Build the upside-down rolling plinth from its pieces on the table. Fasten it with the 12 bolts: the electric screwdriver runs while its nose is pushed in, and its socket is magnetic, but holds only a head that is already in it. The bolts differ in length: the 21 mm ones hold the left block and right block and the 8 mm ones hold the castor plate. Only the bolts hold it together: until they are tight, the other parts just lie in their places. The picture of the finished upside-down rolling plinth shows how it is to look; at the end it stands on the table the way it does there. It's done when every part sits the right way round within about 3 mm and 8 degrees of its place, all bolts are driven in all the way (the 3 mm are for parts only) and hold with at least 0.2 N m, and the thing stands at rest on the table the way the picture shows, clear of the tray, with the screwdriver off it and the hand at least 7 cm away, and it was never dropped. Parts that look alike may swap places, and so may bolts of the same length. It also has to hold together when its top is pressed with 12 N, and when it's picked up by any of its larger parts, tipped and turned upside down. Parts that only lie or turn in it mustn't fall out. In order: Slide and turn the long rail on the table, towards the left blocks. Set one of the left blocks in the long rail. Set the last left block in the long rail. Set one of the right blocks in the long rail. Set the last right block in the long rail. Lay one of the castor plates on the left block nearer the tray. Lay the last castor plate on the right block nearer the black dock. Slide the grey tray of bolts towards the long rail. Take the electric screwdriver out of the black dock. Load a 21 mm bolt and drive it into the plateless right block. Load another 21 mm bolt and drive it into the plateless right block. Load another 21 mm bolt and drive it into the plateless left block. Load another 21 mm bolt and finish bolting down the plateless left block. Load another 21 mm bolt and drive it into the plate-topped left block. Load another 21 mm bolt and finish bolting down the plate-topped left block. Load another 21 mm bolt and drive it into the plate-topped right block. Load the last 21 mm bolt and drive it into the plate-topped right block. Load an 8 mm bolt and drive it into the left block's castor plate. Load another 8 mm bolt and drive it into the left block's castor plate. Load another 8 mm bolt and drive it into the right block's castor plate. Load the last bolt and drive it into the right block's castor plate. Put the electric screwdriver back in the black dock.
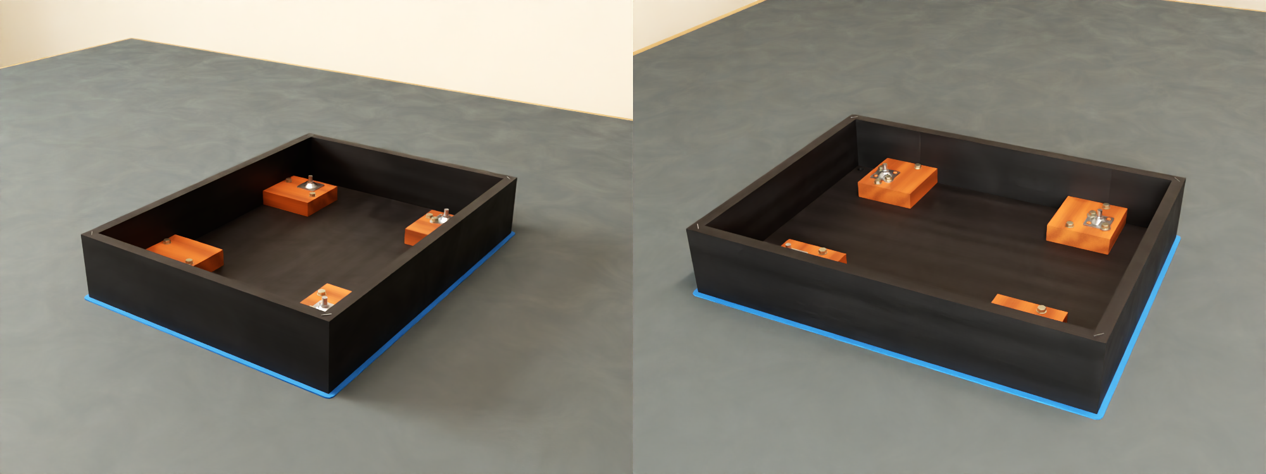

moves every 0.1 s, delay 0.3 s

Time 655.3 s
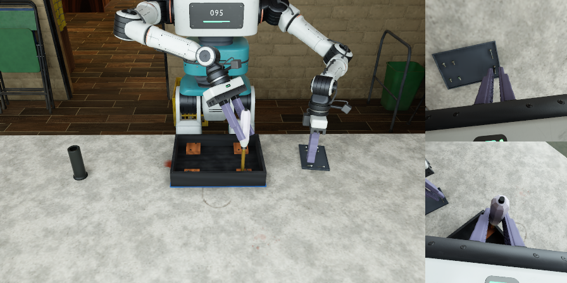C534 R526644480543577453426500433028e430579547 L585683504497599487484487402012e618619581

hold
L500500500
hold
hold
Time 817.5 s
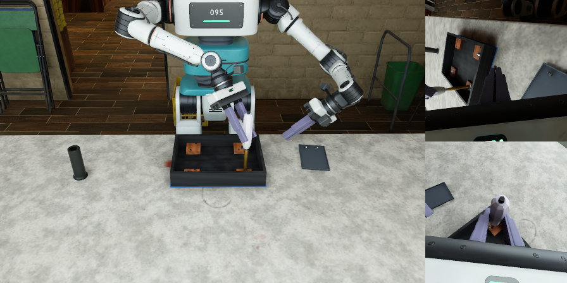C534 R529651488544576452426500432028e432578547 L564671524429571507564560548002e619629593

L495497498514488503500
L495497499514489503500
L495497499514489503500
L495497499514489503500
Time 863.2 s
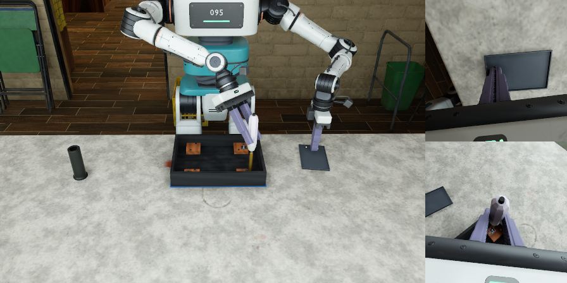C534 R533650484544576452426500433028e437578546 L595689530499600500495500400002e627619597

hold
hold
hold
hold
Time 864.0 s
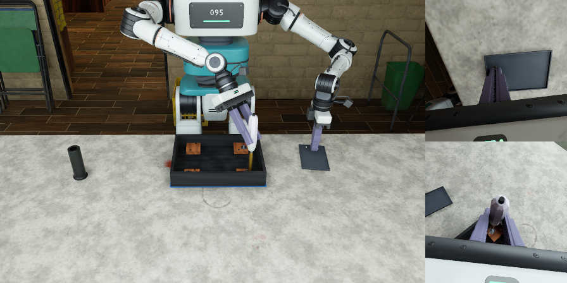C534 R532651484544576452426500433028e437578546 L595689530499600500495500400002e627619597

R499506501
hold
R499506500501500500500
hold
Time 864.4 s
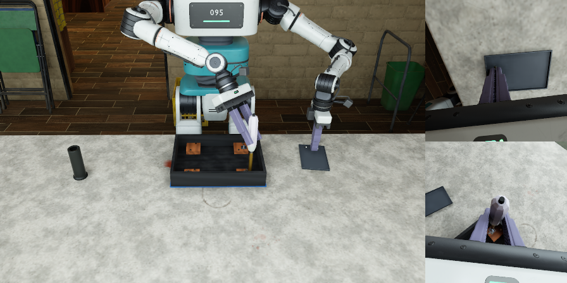C534 R532651484544576452426500433028e437578546 L595689530499600500495500400002e627619597

hold
hold
hold
R500506501
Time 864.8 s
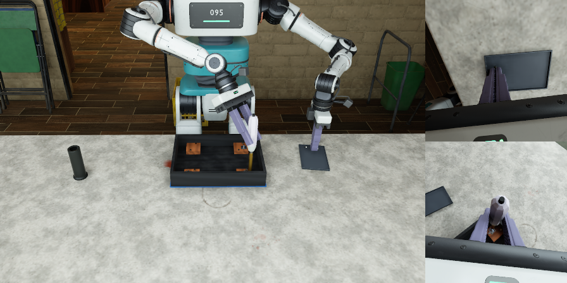C534 R532651484544576453426500432028e437578546 L595689530499600500495500400002e627619597

hold
hold
hold
hold
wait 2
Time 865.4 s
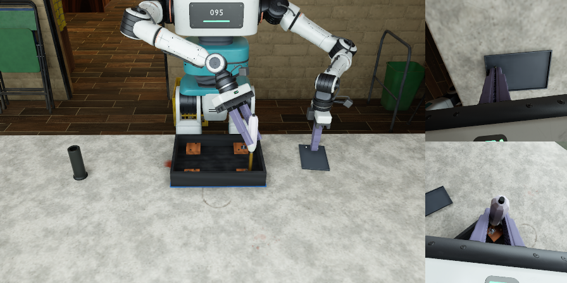C534 R532651484544576452426500432028e437578546 L595689530499600500495500400002e627619597

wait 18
L500500500
R500504501 L500493500
R499501501 L499485500500499500500
R499499501 L497485499500494502500
R499498501 L494491499501489505500
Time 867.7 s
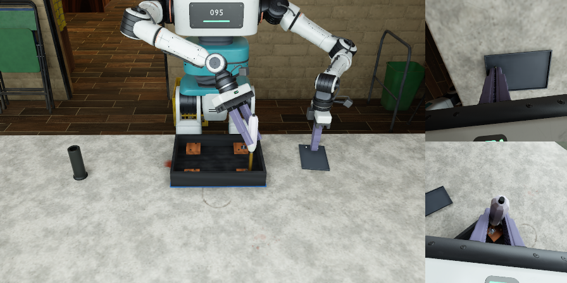C534 R532651484544576452426500432028e437578546 L595689530499600500495500400002e627619597

R500496501 L493495498502485507500
R500493501 L492497499502483507500
R500490502 L491497499502483507500
R500489502 L491497499502484507500
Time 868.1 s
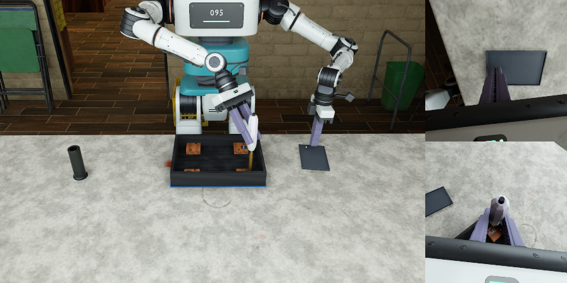C534 R532650484544576452426500432028e436578546 L593684530494600501507501400002e628618597

R501489501 L492498498503483507500
R502488503500499500500 L493498498504483507500
R502487504 L492497499504484507500
R501487503500499500500 L492497499504483506500
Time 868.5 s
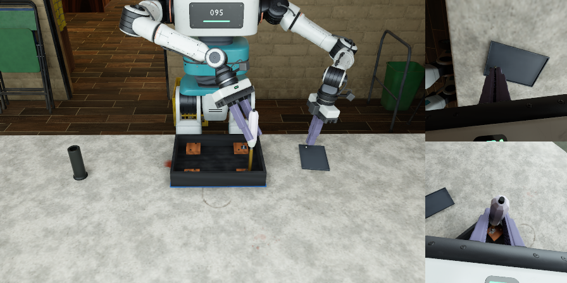C534 R532646485544577453426500432028e436576546 L589682529483599501532507406002e628619598

R501488503500499500500 L492497499505483506500
R502489503500499500500e500491502 L491497499506484507500
R504490506499497500500 L491498498506484507500
R506491510500496500500 L492497498506484507500
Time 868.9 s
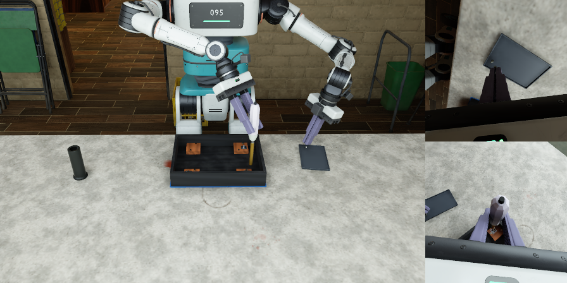C534 R533641486544577454427500431028e436573547 L586681529473596502555517418002e627620598

R506492512500496500500 L493497499507484507500
R506492512500496500500 L492497499507484506500
R506492512500496500500 L492497498508485506500
R506493512500496500500 L492497498508485506500e499500499
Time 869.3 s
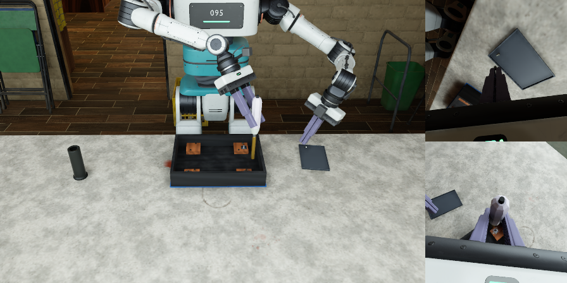C534 R535637489546577456430500428028e435570547 L582680528462592503571531437002e626622598

R506493512500496500500 L492497499508485507500
R507493512500495500500 L492496499509485507500
R507494513500495500500 L492497499510486506500
R506494513500496500500 L493497498510486506500
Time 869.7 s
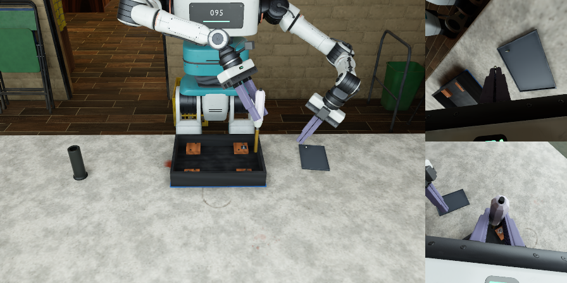C534 R538634495549577458435500424028e435568548 L578678527452588504580545460002e625623597

R506493513500496500500 L492496499510486506500
R506493514500495500500 L492496499510486506500
R506493513500496500500 L492497498511486506500
R507493512500496500500 L492496498511487506500
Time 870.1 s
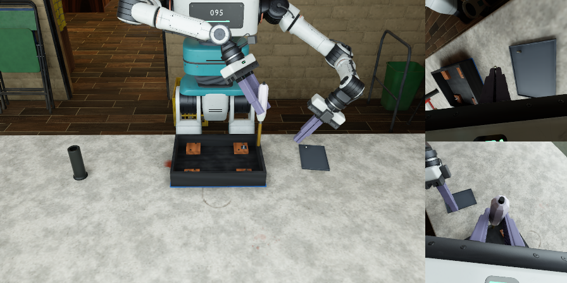C534 R541632501551577462441500420028e435567548 L575677527443582505581557486002e624624597

R507494513500495500500 L492496498511487506500
R506494512500496500500 L492496499512487506500
R505494511500496500500 L492496499513488506500
R506494512500496500500 L493496498513488506500
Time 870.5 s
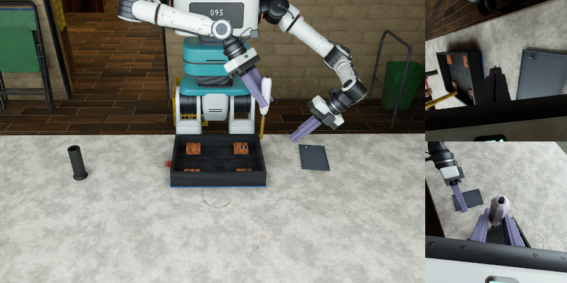C534 R544629506554577466446500416028e435566549 L571675526435575505575564513002e623626596

R506494512500496499500 L493496498513488506500
R506494512500496499500 L492496499513489506500
R505495510500497500500 L492496499513489506500
R505496509500497500500 L493496498514490506500
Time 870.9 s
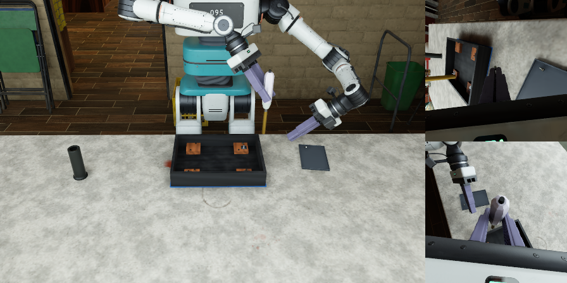C534 R547626512556577469452500412028e435565549 L567673525426567506562565543002e621628595

R505496508500497500500 L493496498515490506500
R504496507500497500500 L493496499515490506500
R503496507500498499500 L493496499514491505500
R503496507500498499500 L493495498515491505500
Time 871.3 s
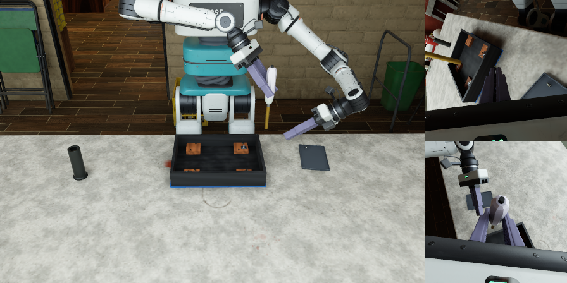C534 R549625516557577472456500410028e436564549 L565671524419559507549560563002e620629594

R503496506500498500500 L493495498515491506500
R503497506500498500500 L493496499515492506500
R502499505 L493496499516493506500
R501500502500499500500 L493495498516493506500
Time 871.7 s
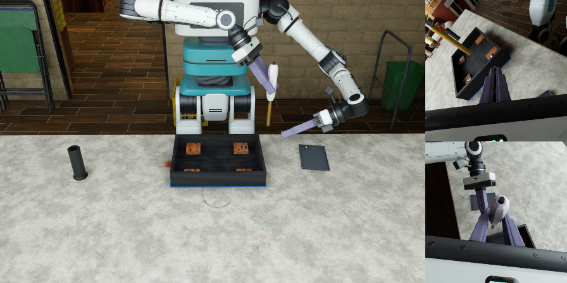C534 R550623519559577474459500409028e436564549 L561669523414550508534546582002e618630593

R500501501500499500500 L493495498516493505500
R500502501 L493496498516493505500
R500502500 L493496499516494506500
R500502501 L493497499516495505500
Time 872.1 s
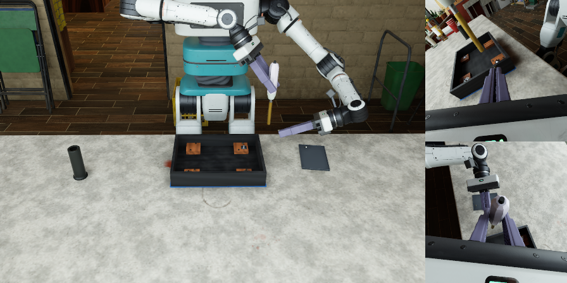C534 R551623521559577475461500408028e437564549 L558667522408538509519524595002e615632591

R500502501 L490497500512497504500
R500502501 L487497501508498503500
L487499501505498501500
R500501500 L489500501e501500501
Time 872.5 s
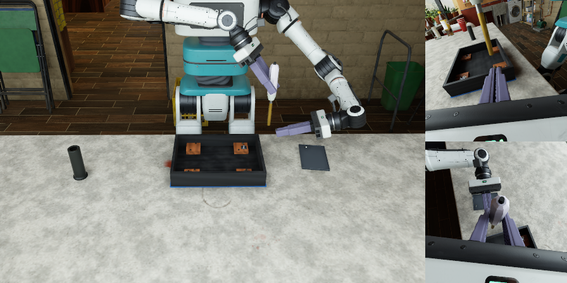C534 R551624521559577475461500408028e437565549 L554665522405529509511503599002e613634589

L491500500
L494500500
R500500500 L497500501
hold
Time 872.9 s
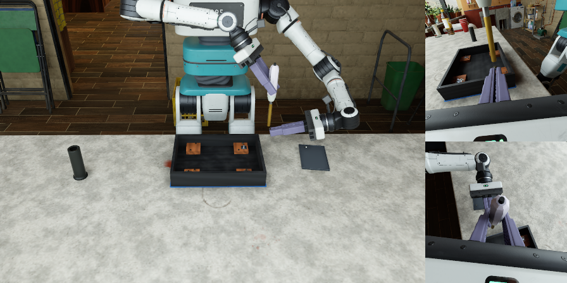C534 R551625521559577475461500408028e437565549 L549665522404528509509498600002e612635590

R500500500
hold
hold
hold
hold
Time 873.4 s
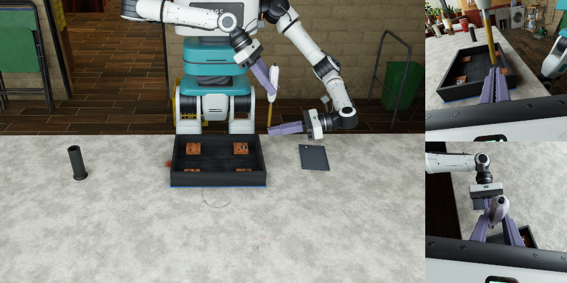C534 R551625521559577475461500408028e437565549 L549665522404528509509499600002e612635590

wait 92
R499500501
R500501501
R500502500
R500503500
R500503500
R500503500
R500502501
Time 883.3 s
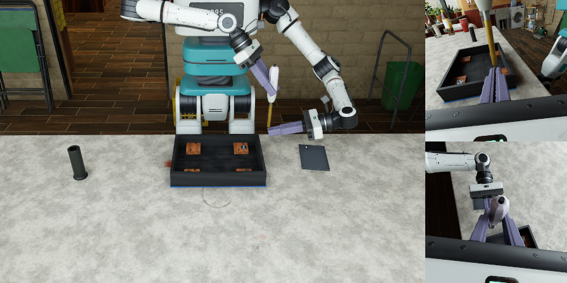C534 R551626521559577475461500408028e437565548 L549665522404528509509499600002e612635590

R500501501
R499501500500501500500 L500500500500499501500
R499500500500504500500 L500499500500495500500
R499499499500509500500e506488503 L500499500500491500500
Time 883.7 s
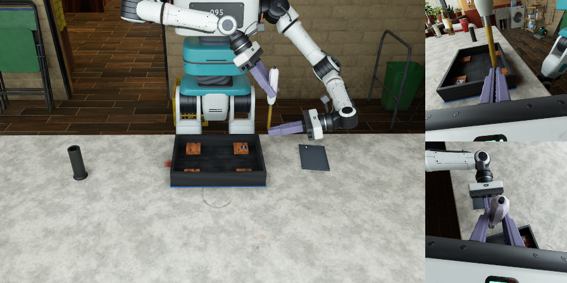C534 R551628521559577475461500408028e437566548 L549665522404528509509499600002e612635590

R500499499500513500500 L500498500500487500500
R500500499500515500500 L500499500500485501500
R499500500499517500500 L500499501499483501500
R499500499499518500500 L500499500500482500500
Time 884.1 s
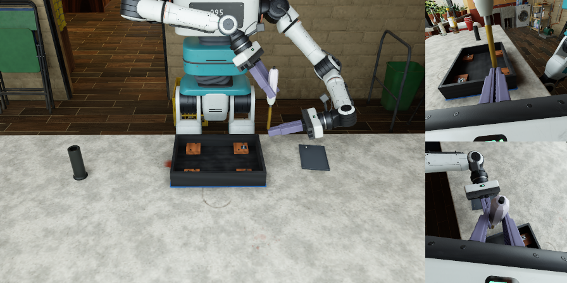C534 R551628521558576471455501411028e438564549 L549665522404528502501498600002e615635595

R499499499500518500500 L500499500500483500500
R499499499500515500500 L500500500500485501500
R500500500500512499500 L500501500500488501500
R500500500500508499500 L501500500500493500500
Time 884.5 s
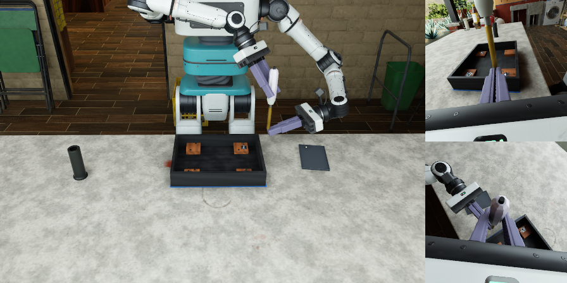C534 R551628520548577457434500425028e445559550 L549665522407528477475499597002e621635612

R500500500
hold
R500500500500500500500 L499500500
hold
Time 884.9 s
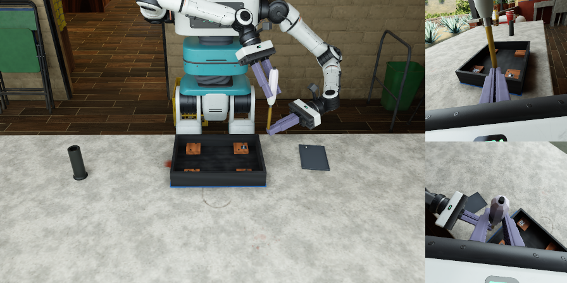C534 R550628520539577449421500439028e451557552 L549665522413528460458499591002e623634622

hold
hold
hold
hold
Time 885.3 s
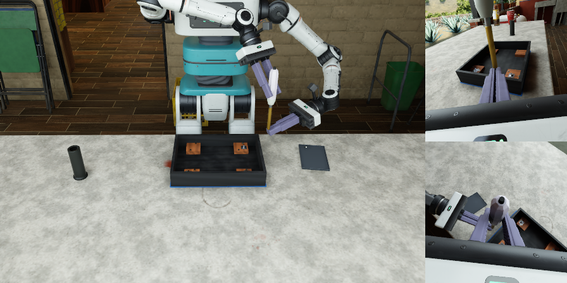C534 R550628520539577449421500439028e451557552 L549665522413528460458499591002e623634622

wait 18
L500500500500500500515
L500500500500500500512
hold
hold
hold
R499499500 L507500503
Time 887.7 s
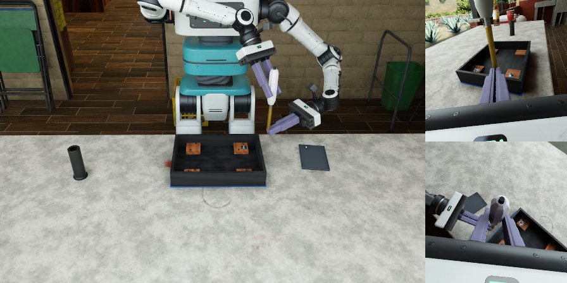C534 R551628520539577449421500439028e451557552 L549665522413528460458498591009e623634622

L515500507499500499500
L515502507495502495500
L510502504491504491503
L506503502490505489500
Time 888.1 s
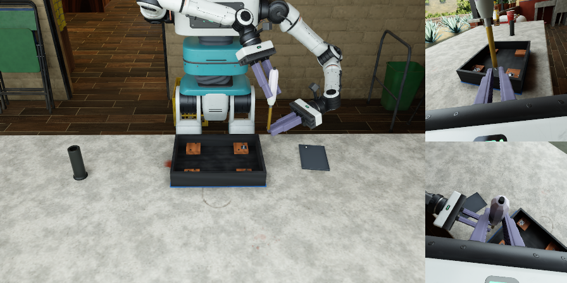C534 R550628519539577449421500439028e451557552 L551665523413528460458499591014e624634622

L505503501489506488500
R495497498 L505503501488507487495
R488496495 L504503501488508487500
R476498490500499500500 L504503501488508488500
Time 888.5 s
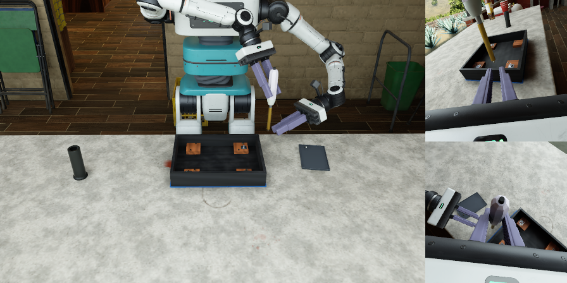C534 R550628520539577449421500439028e451557552 L555666525415535461465516592017e626631624

R465501484 L505503502489508488500e506492496
R458503481500499500500 L505503502489509488500
R454503480500498500500e455502504 L505503501489509488500
R453503479 L505503501489509488500
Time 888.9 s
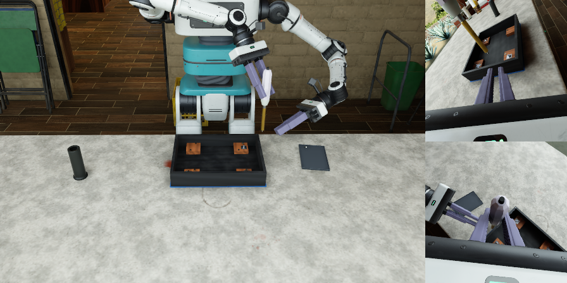C534 R543628516540576449421500438028e445556551 L557668526418544464481539590012e627629623

R453503479500499500500 L505503502489510489500
R454503479500498501500 L505503502490510489500
R454503479 L505504501490510489500
R454503479500499500500 L505503501490511489500
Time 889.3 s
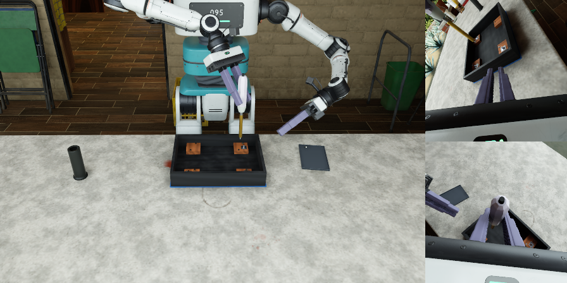C534 R522629507541576450423500437028e425558553 L559669526422553467503556583012e629625621

R454503480500499500500e467507516 L505503501490512489500
R454503480500499500500 L505503502490512489500
R455503479500499500500 L505503502491512489500
R460510481500499501500 L505502501491512489500
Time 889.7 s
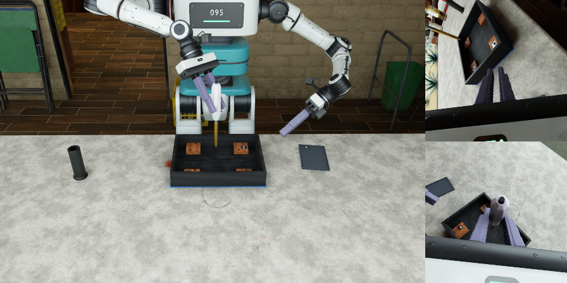C534 R499631496542577452425500434028e403563560 L562671527427562471529566569012e630624618

R468519485499499501500 L506503501491512490500
R481524491e492512502 L506503502492513490500
R493524497 L506503502492513490500
R500519500500500500500 L505503501492513490500
